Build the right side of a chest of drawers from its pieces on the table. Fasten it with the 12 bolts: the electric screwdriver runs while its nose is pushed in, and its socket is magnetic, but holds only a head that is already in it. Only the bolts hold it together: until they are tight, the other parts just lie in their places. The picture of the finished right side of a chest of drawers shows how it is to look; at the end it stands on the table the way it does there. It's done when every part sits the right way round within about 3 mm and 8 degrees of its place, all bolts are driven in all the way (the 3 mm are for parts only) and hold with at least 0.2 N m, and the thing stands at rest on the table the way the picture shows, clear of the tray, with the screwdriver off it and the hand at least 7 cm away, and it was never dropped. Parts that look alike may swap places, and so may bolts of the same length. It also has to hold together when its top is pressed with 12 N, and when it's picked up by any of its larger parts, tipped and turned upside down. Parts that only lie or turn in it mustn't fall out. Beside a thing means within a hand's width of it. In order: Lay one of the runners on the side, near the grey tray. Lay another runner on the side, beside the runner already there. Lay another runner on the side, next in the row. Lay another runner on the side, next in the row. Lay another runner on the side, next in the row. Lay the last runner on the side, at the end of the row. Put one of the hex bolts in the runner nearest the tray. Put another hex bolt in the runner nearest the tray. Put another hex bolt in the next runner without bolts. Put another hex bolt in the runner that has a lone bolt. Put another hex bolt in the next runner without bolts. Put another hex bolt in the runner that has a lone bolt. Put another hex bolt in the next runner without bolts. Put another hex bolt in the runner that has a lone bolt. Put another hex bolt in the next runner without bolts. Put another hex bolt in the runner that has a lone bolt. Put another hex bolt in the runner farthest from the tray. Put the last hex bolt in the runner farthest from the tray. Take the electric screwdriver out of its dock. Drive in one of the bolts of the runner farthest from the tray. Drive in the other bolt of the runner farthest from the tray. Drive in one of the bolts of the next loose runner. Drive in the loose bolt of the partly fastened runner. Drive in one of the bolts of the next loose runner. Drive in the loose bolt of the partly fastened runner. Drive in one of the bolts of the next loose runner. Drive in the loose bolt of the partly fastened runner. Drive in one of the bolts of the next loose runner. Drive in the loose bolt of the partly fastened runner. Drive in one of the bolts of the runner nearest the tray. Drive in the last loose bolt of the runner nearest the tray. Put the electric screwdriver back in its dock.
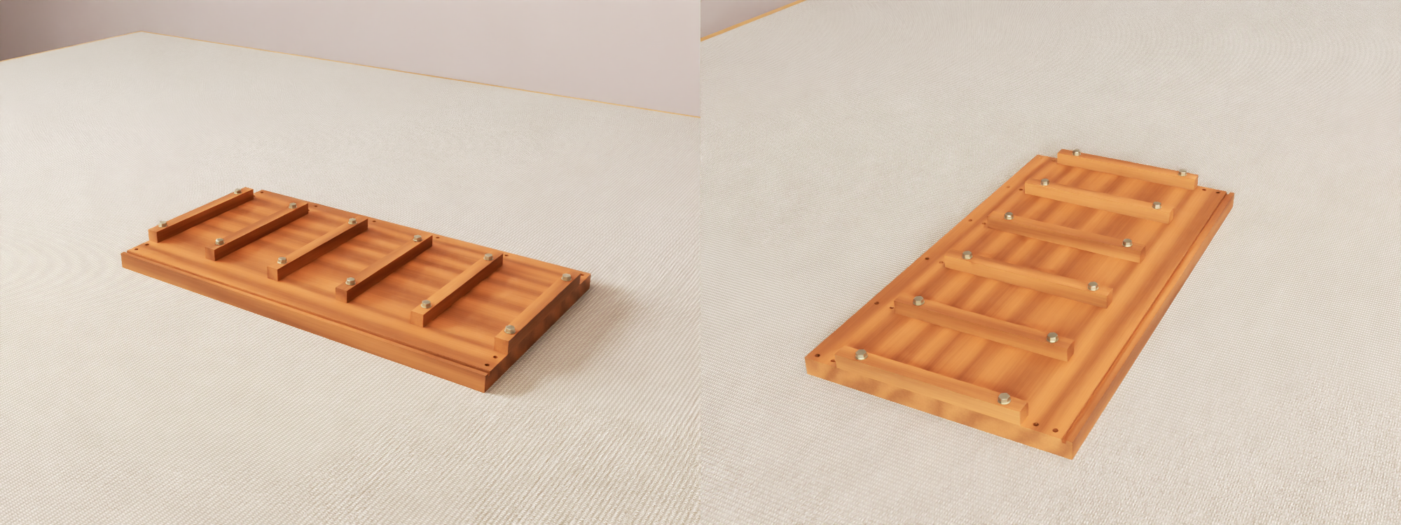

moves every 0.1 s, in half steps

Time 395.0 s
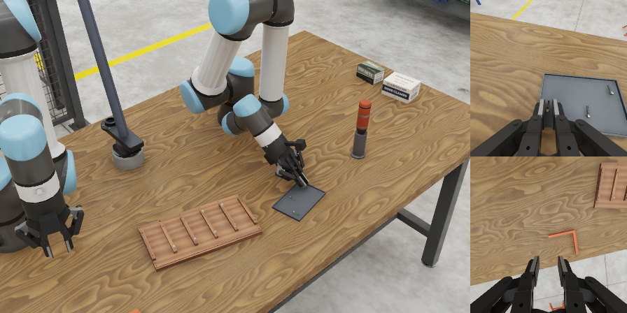C538 R405708447500600499591500541030 L547775568558573464446500416011

L499506496500502500503
L501506499500500500496
L500506500
L500504500
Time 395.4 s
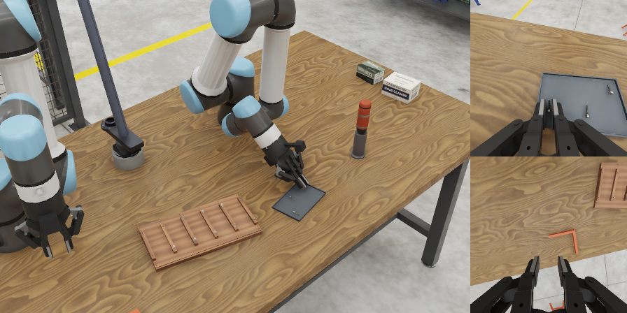C538 R405708447500600499591500541030 L547775567558573463446500416010

hold
hold
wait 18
L500504500500500500495
L500504500500500500495
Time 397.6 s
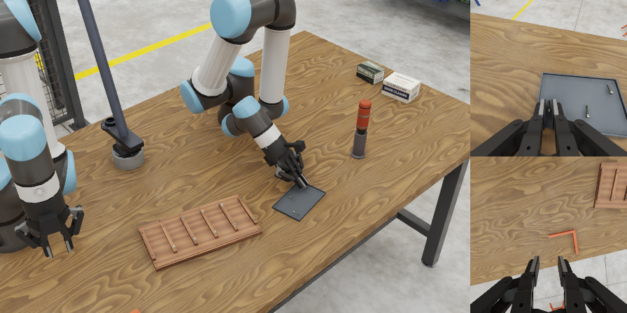C538 R405708447500600499591500541030 L547775567558573463446500416007

L500504500501500501495
hold
hold
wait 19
L500502500
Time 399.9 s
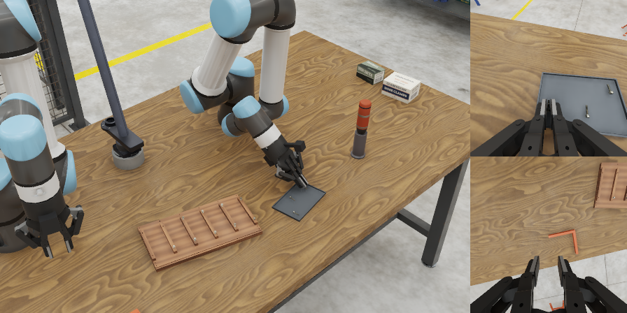C538 R405708447500600499591500541030 L547775567558573463446500416006

L500492500
L497478500
L490458496500496506500
L480446491501492513500
